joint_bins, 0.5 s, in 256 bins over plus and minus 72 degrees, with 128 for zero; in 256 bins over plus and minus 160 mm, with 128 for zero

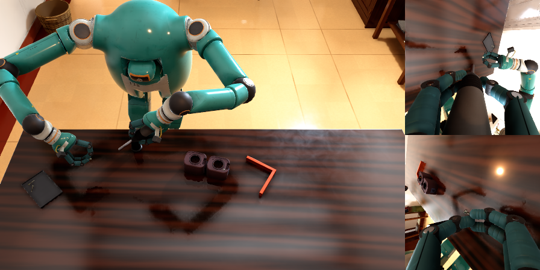R joints 71 75 -54 101 -66 57 -80, 507 -175 873, 6 64 -77, 38 -72 -57, 0, tips 0 -5 129, 12 4 130, -12 4 130. L joints 88 52 -40 93 -73 80 -30, 518 31 1027, -5 -66 -75, 5 -75 66, 24, tips 0 20 145, 12 -19 146, -12 -22 147. Torso joints 426. Base. Camera 1255 255 1935, -64 0 -77, -1 100 1

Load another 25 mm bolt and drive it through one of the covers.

123 125 133 131 129 124 107 0 128 128 128 128 128 128 128 128 128 131 121 126 126 125 124 130 17 128 128 128 128 128 128 128 128 128 128 128 128 128
